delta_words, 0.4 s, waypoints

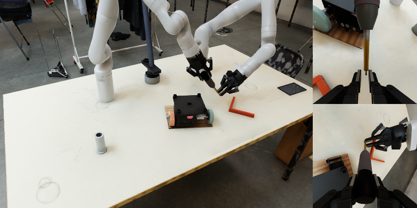R 245 568 1032, 52 85 8, 85 -50 -14, 33. L 376 717 1118, -66 74 -10, -38 -22 90, 16. Camera 787, 1 59 81, 100 -1 0

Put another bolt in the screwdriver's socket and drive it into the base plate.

R left 1 up 2 near 2 tipaway 0 close 10 L right 4 up 4 tipaway 0 open 1
